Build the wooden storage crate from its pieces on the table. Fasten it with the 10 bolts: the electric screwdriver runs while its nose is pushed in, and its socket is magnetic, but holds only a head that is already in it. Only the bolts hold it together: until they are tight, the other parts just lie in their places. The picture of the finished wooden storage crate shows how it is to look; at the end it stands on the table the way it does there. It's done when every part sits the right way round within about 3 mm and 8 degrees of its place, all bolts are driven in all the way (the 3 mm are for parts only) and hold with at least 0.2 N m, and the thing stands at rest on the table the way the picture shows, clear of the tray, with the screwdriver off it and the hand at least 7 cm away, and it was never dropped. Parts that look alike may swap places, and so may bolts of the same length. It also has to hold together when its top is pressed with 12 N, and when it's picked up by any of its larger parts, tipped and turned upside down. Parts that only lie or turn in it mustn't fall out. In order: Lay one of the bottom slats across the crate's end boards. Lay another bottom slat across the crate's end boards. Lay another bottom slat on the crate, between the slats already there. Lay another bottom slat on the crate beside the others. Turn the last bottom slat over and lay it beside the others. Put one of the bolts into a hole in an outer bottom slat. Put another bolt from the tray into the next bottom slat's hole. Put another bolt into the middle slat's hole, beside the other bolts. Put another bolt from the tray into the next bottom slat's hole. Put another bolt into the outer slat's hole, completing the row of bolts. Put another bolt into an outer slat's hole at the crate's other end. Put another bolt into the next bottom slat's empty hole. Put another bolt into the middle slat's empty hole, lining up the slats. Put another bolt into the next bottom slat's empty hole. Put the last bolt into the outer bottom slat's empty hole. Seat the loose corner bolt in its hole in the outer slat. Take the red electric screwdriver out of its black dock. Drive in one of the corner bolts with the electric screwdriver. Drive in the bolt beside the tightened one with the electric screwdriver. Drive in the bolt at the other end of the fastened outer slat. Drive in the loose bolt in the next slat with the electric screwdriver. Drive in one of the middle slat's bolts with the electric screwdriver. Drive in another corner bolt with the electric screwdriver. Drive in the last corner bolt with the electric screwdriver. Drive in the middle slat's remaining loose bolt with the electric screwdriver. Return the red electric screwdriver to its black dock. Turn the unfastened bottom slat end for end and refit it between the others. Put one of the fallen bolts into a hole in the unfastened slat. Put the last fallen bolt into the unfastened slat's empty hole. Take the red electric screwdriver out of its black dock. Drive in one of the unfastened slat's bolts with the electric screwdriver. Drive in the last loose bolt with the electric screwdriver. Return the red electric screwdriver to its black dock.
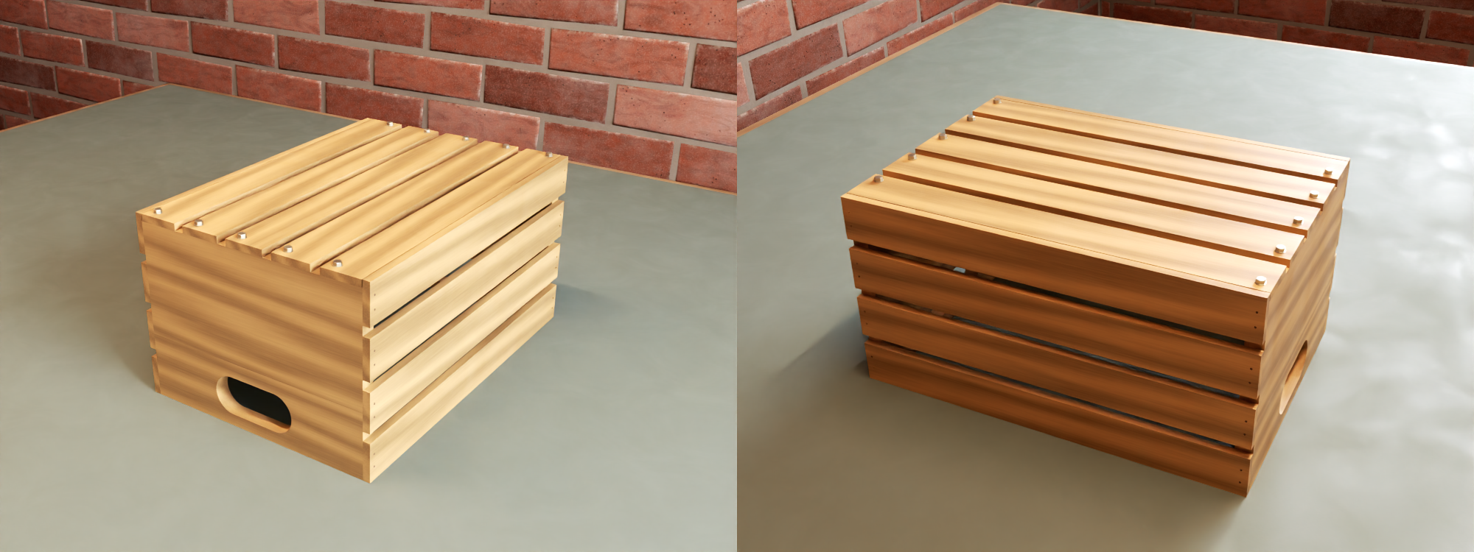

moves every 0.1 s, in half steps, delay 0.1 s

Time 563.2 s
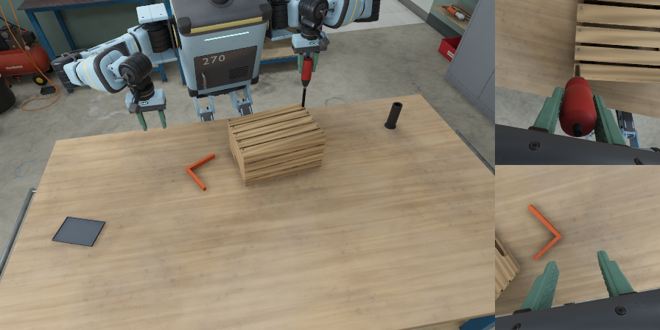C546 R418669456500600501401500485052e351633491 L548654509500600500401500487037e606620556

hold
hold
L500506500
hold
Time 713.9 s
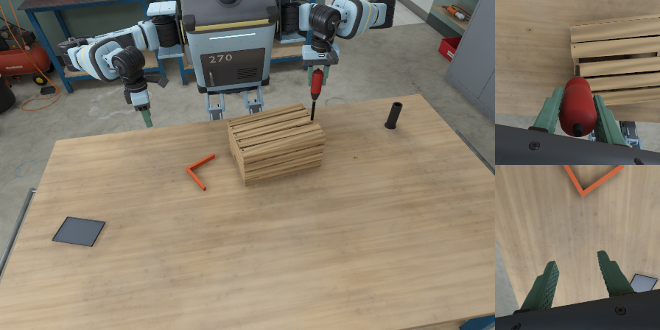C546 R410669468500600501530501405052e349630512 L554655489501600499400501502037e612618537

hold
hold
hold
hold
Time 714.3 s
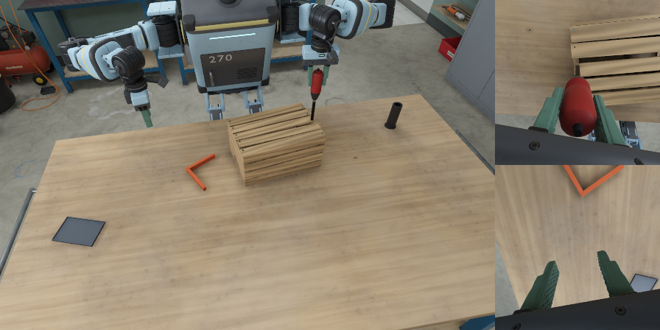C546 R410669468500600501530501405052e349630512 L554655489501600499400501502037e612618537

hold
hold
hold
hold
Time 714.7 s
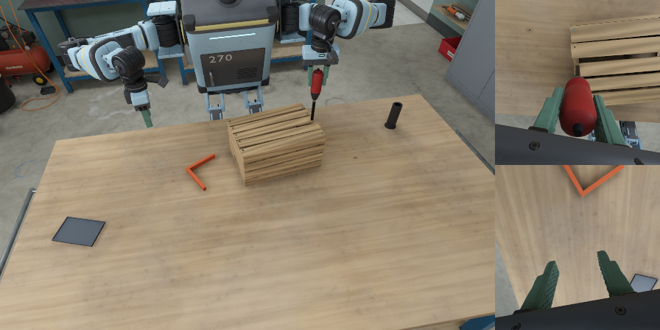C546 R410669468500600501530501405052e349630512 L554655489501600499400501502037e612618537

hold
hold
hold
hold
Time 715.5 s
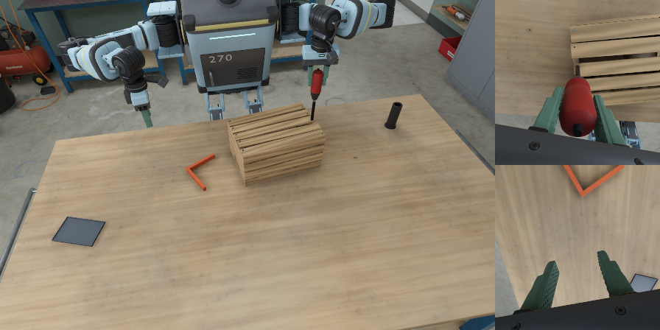C546 R410669468500600501530501405052e349630512 L554655489501600499400501502037e612618537

hold
hold
hold
hold
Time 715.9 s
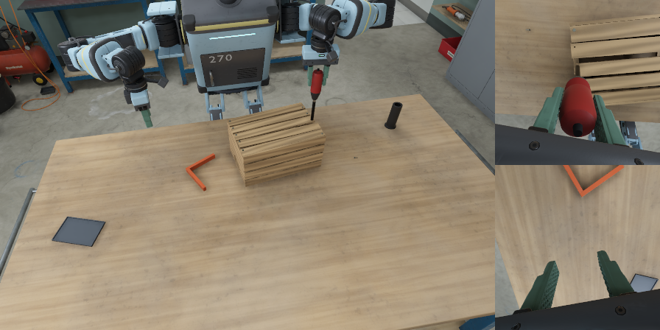C546 R410669468500600501530501405052e349630512 L554655489501600499400501502037e612618537

hold
hold
hold
hold
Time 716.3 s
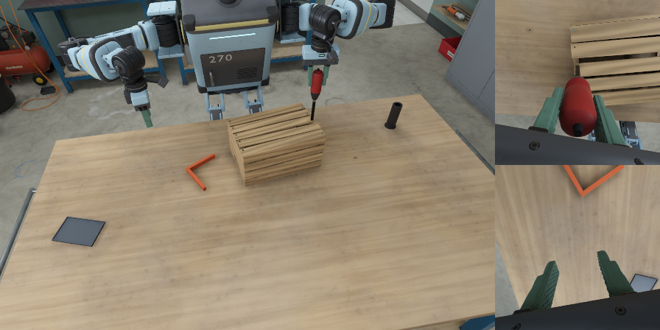C546 R410669468500600501530501405052e349630512 L554655489501600499400501502037e612618537

hold
hold
hold
hold
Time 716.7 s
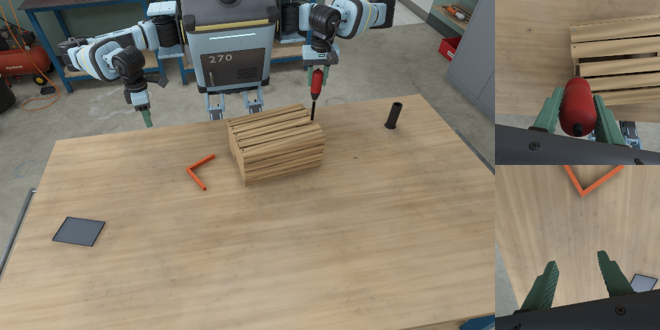C546 R410669468500600501530501405052e349630512 L554655489501600499400501502037e612618537

hold
hold
hold
hold
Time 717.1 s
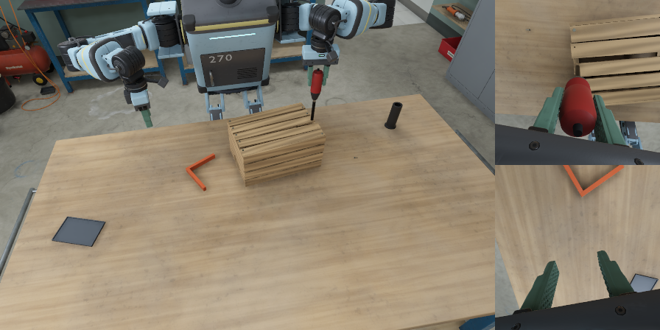C546 R410669468500600501530501405052e349630512 L554655489501600499400501502037e612618537

hold
hold
hold
hold
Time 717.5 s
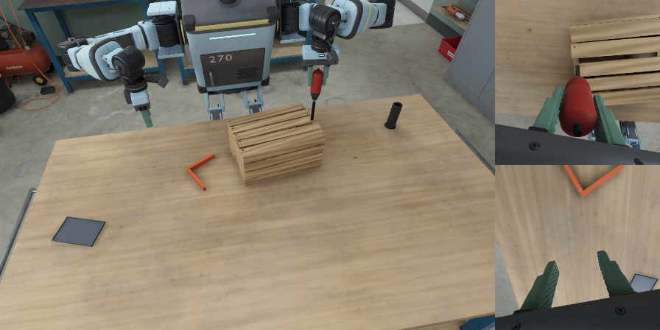C546 R410669468500600501530501405052e349630512 L554655489501600499400501502037e612618537

hold
hold
hold
hold
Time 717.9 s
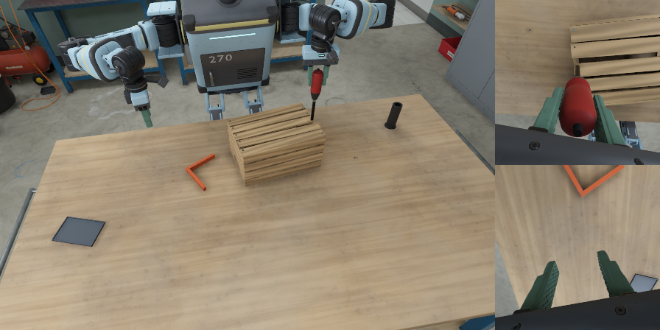C546 R410669468500600501530501405052e349630512 L554655489501600499400501502037e612618537

hold
hold
hold
hold
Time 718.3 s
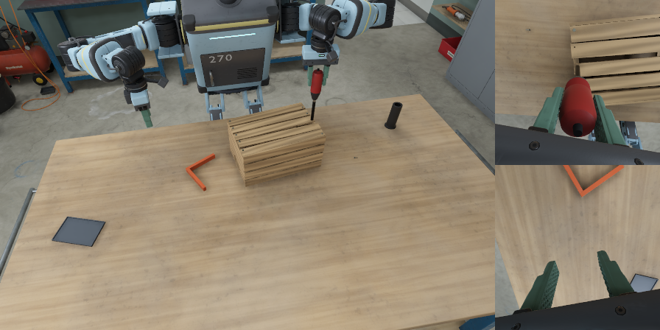C546 R410669468500600501530501405052e349630512 L554655489501600499400501502037e612618537

hold
hold
hold
hold
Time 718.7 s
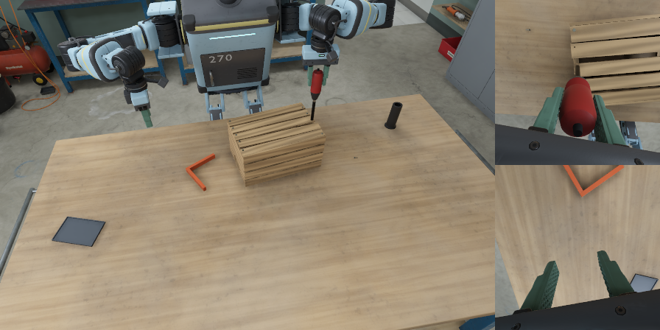C546 R410669468500600501530501405052e349630512 L554655489501600499400501502037e612618537

hold
hold
hold
hold
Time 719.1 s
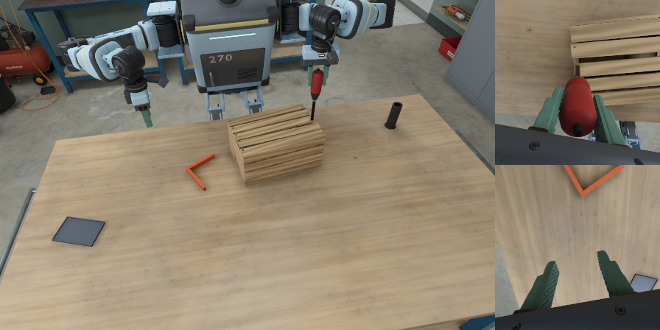C546 R410669468500600501530501405052e349630512 L554655489501600499400501502037e612618537

hold
hold
hold
hold
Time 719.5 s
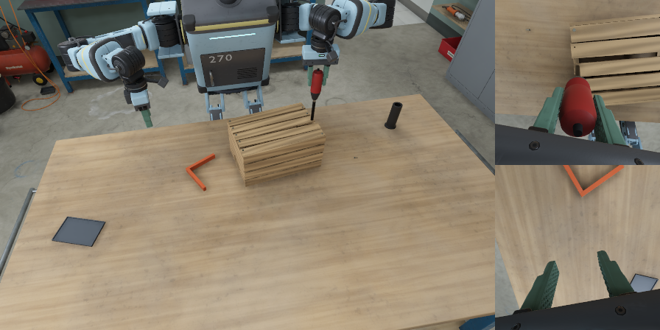C546 R410669468500600501530501405052e349630512 L554655489501600499400501502037e612618537

hold
hold
hold
hold
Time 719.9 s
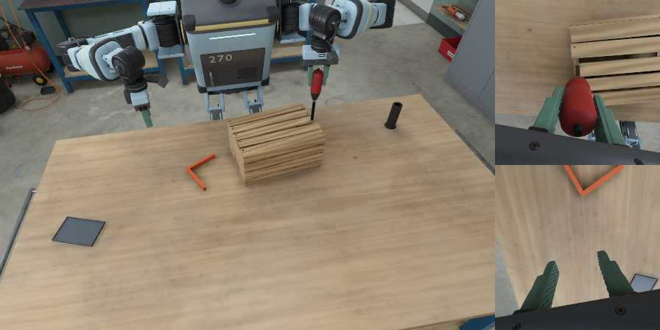C546 R410669468500600501530501405052e349630512 L554655489501600499400501502037e612618537

hold
hold
hold
hold
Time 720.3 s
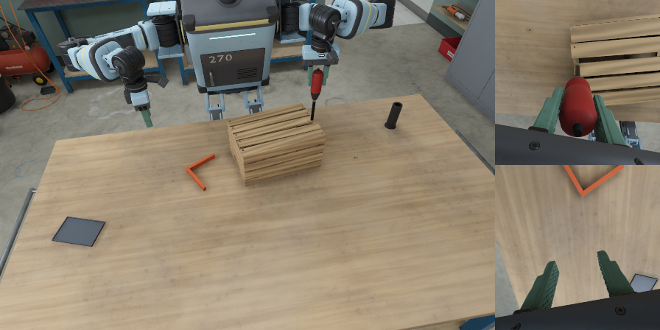C546 R410669468500600501530501405052e349630512 L554655489501600499400501502037e612618537

hold
hold
hold
hold
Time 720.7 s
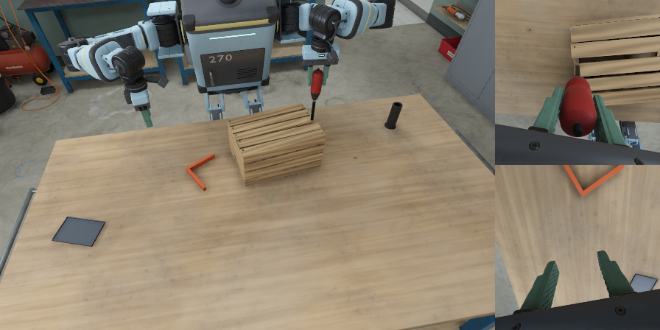C546 R410669468500600501530501405052e349630512 L554655489501600499400501502037e612618537

hold
hold
hold
hold
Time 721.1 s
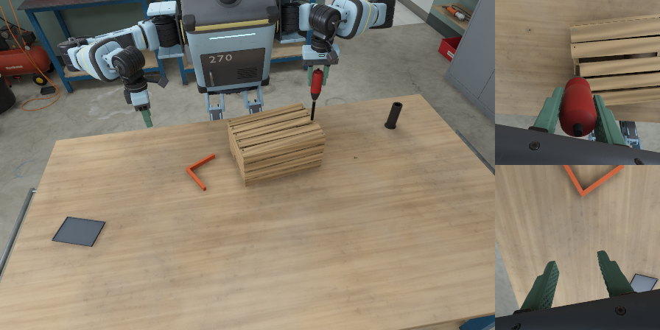C546 R410669468500600501530501405052e349630512 L554655489501600499400501502037e612618537

hold
hold
hold
hold
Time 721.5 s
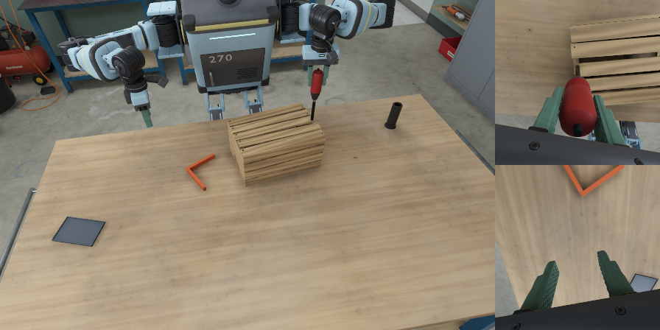C546 R410669468500600501530501405052e349630512 L554655489501600499400501502037e612618537

hold
L498492500
L498472500
L517458506
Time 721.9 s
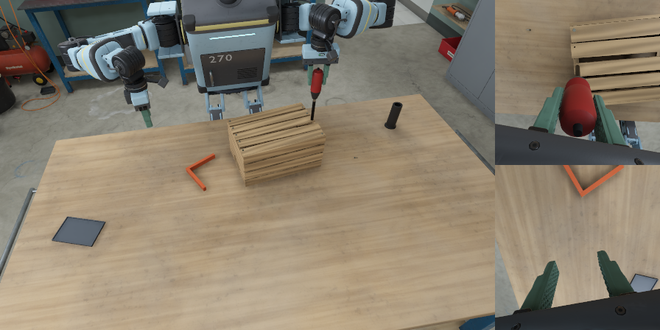C546 R410669468499600501530501405052e349630512 L554654489501600499400501502037e611618537

L544456517
L569474526
L588496532
L596510533
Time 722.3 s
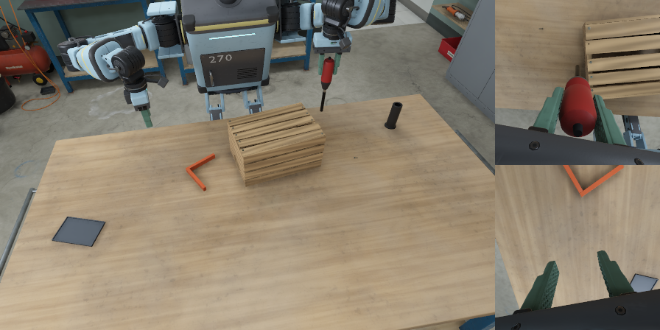C546 R410669468500600501530501405052e349630512 L565647493500600499400500502037e615617544

L596512533
L594512533
L597512535
L599512535
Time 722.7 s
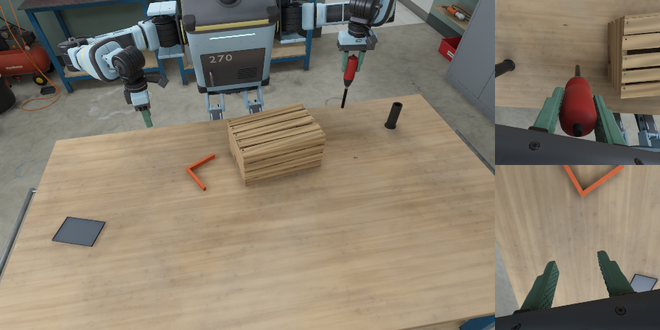C546 R410669468500600501530501405052e349630512 L586650501500600499400500502037e622624561

L596512533
L596512533
L595514535
L595514537
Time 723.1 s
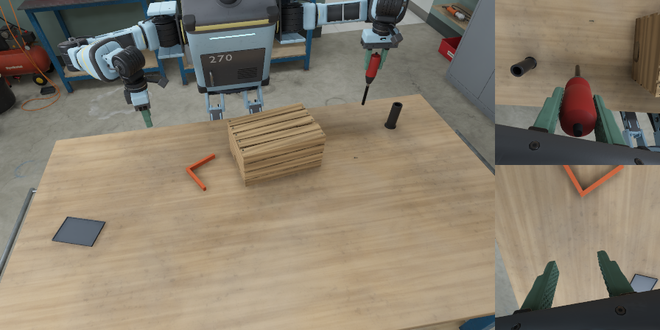C546 R410669468500600501530501405052e349630512 L608653509500600499400500502037e624629576

L595512537
L595510537
L595512535
L593512533
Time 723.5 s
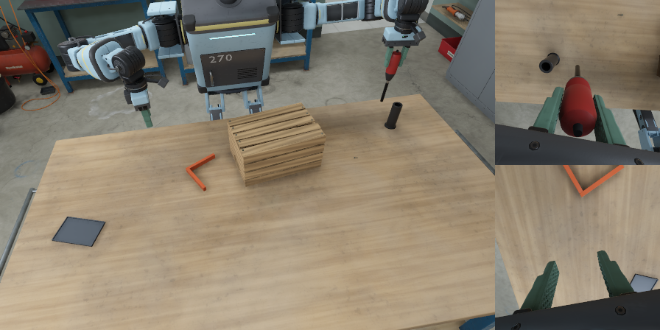C546 R410669468500600501530501405052e349630512 L627656516500600500400500502037e624632587

L590512532e498510514
L571518524
L540526513
L515520504
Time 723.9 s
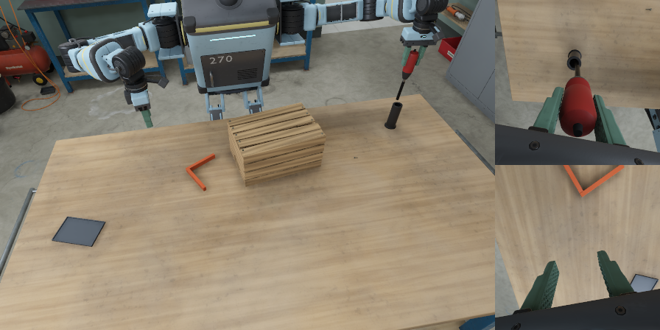C546 R410669468500600501530501405052e349631511 L647661524500600500400500502037e623634591

L504508500
hold
hold
hold
hold
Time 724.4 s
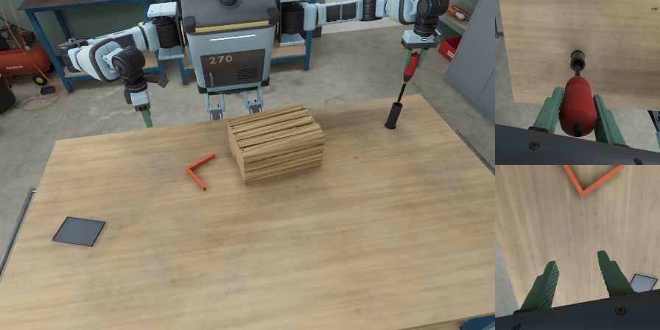C546 R410669468499600501530501405052e349630511 L648663524501600500400501502037e623634592

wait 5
L500510500
L500528498
L500544498
L500550498
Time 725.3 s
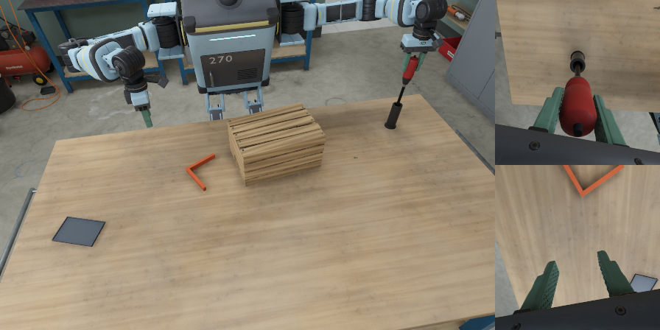C546 R410669468500600501530501405052e349630511 L648667523501600500400501502037e623634593

L498554500
L498556500
L500556500
L500554500
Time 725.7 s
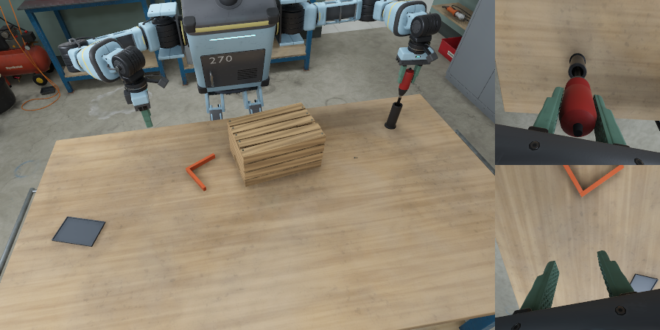C546 R410669468500600501530501405052e349630511 L648680523501600500400501502037e623635595

L498546500
L498536500
L500526500
L500518500
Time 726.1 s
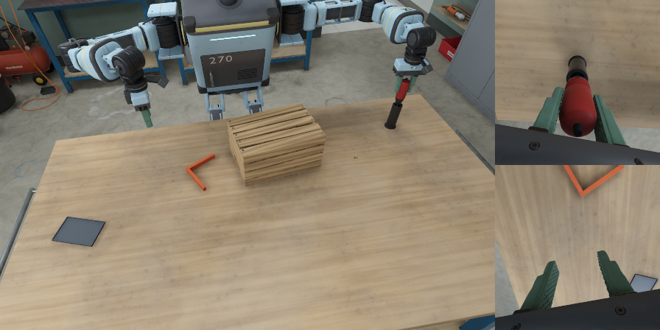C546 R410669468499600501530501405052e349630511 L648690523501600500400501502037e622635596

L500510500
L500506500
L500504500
L498504500
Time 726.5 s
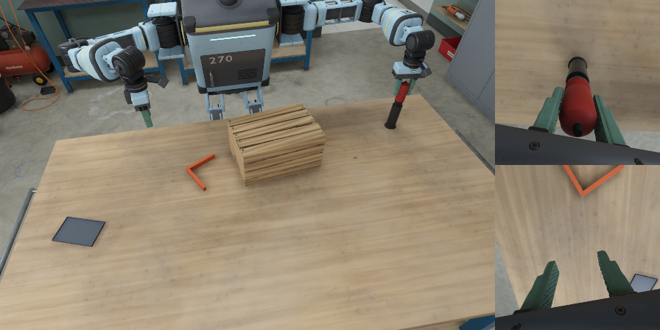C546 R410669468499600501530501405052e349630511 L648693523501600499400501502037e622635596

hold
hold
hold
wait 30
L498502502502500502525
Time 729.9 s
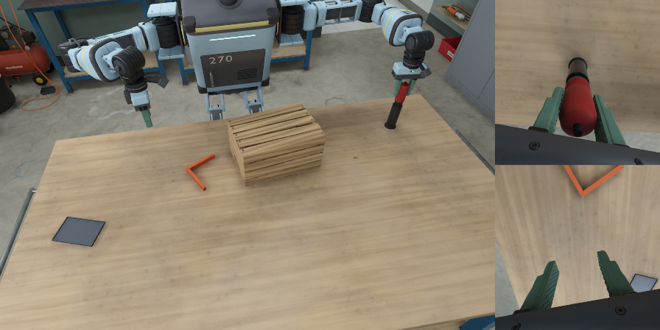C546 R410669468499600501530501405052e349630511 L648693523502600499400502502037e622635596

hold
L500502500
hold
L500492500
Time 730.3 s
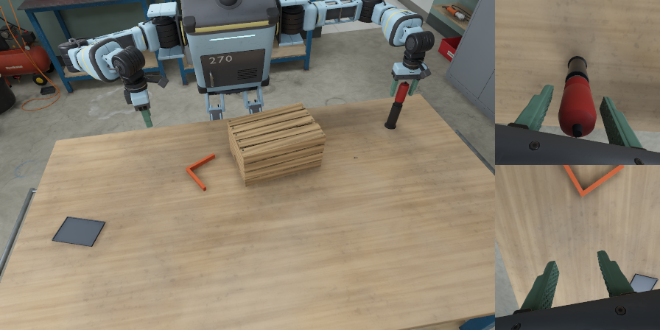C546 R410669468500600501530501405052e349630511 L648694523501600500400501502062e622635596

L500476500
L500456500
L500438500
L500426502
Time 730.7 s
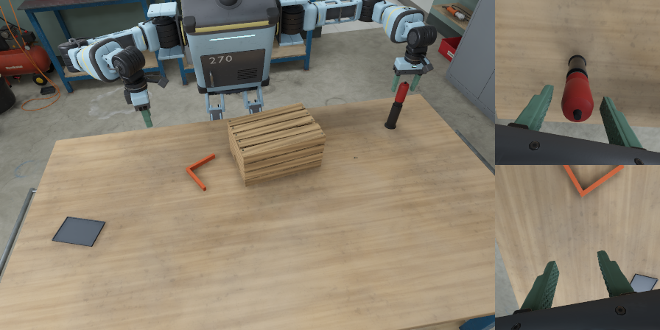C546 R410669468500600501530501405052e349630511 L648687523501600500400501502062e622634596

L502424500e503504490
L502434500
L502452500
L500472500
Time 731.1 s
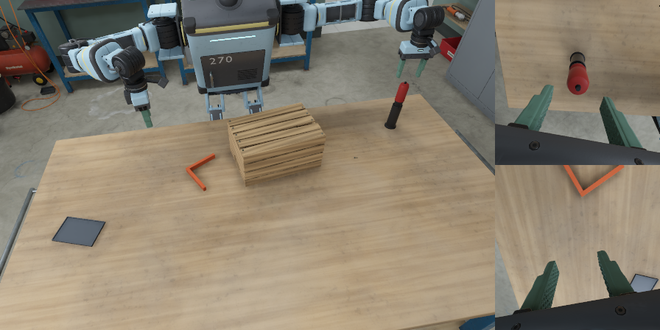C546 R410669468500600501530501405052e349631511 L648671523501600500400501502062e623635594

hold
L500498500
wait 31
R502500500 L500500498
R516502500 L485502492500504500500
